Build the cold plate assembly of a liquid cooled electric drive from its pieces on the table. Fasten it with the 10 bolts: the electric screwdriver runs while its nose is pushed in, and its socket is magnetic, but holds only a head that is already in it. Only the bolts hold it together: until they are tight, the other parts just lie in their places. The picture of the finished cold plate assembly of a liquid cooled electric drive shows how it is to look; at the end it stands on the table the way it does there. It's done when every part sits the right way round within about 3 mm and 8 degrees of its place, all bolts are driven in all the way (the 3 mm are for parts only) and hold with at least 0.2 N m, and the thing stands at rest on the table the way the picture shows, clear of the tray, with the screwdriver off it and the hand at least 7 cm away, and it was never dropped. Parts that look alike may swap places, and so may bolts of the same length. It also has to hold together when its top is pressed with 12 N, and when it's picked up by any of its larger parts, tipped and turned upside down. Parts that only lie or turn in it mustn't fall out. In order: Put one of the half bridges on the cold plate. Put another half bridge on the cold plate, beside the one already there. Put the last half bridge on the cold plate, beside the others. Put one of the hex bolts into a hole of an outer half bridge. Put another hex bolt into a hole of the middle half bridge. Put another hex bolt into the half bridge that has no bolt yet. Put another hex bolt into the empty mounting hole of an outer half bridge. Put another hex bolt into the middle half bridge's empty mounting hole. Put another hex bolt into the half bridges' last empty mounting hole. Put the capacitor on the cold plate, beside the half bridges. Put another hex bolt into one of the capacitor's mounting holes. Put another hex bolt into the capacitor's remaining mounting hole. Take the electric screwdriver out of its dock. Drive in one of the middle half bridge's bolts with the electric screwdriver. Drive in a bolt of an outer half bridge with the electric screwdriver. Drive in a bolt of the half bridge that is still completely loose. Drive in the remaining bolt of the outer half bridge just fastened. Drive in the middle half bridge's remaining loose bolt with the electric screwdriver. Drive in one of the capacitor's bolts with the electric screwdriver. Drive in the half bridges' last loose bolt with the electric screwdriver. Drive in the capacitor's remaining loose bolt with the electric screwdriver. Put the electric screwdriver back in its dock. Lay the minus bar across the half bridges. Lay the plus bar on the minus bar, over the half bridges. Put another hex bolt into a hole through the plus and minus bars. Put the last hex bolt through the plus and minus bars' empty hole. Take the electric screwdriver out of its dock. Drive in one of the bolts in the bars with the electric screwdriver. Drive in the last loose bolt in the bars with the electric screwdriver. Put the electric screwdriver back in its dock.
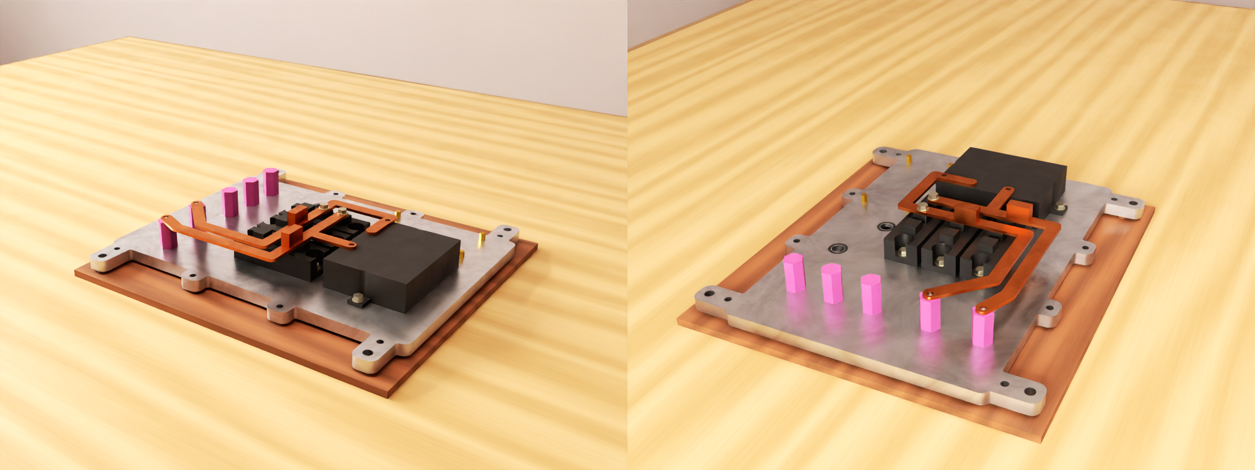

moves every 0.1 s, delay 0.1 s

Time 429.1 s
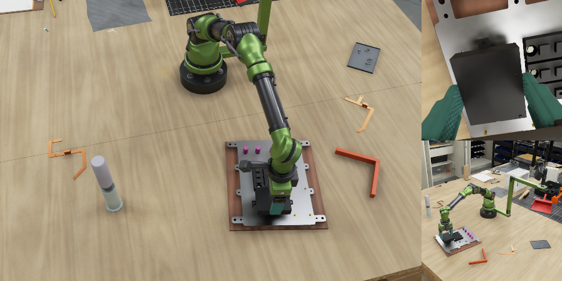C553 R544743385500600500497500600072e521663456

hold
hold
R500500499
hold
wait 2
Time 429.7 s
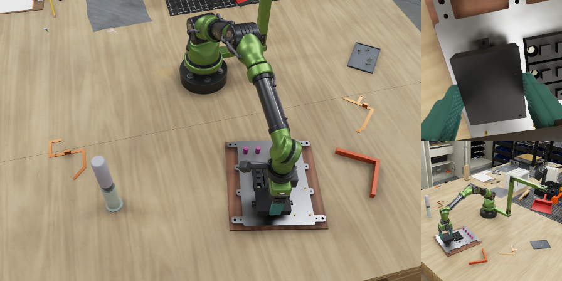C553 R544743385500600500498500600072e521664456

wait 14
R500501501
R500502501
R500505500
R500507500
